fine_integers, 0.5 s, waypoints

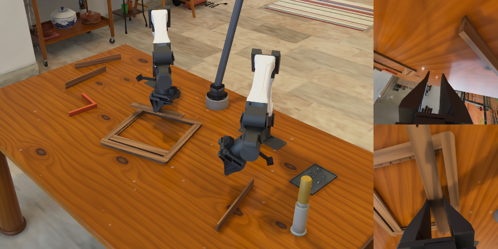R 279 -79 67, -1 3 -100, -95 -30 0, 31. L 376 397 62, 33 -57 -75, 75 65 -17, 28. Camera 1321 1198 1026, -58 -61 -54, -72 69 -2
27931,-7943,6719,-25179,18490,363,3111,37597,39731,6204,9737,23159,-5733,2804

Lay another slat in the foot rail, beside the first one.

25652,-5221,3817,-25389,18276,431,2111,35700,41300,3367,8854,22543,-5437,2814
